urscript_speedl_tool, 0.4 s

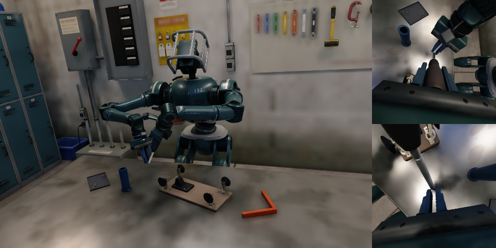R -250 586 1218, 19 95 -23, -77 0 -64, 9. L -183 467 1141, -40 80 45, 50 -22 84, 35. Base. Camera 677, -3 32 95, 100 10 0

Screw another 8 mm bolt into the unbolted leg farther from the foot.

speedl(in_tool([-0.012, 0.008, -0.012, 0.00, 0.00, 0.07]), a=5) # right
rq_move(222) # right
speedl(in_tool([-0.003, -0.002, -0.019, 0.01, -0.05, -0.03]), a=5) # left
rq_move(255) # left
set_base([0.000, 0.000, 0.000])
